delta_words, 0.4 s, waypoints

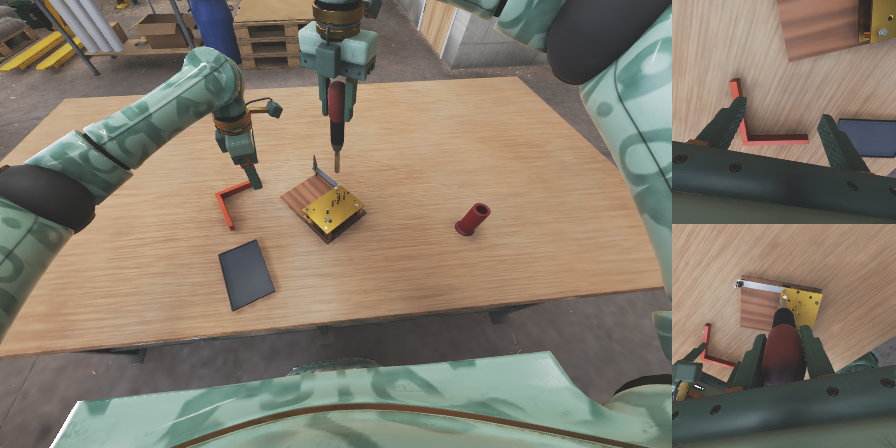R 3 244 413, 0 100 1, 91 1 -42, 35. L -199 393 404, 0 100 0, 29 -1 -96, 80. Base. Camera 509, 0 84 54, 100 0 0

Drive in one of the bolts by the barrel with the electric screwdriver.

R down 10 away 1 tipaway 0 close 10 L right 0 B500500500
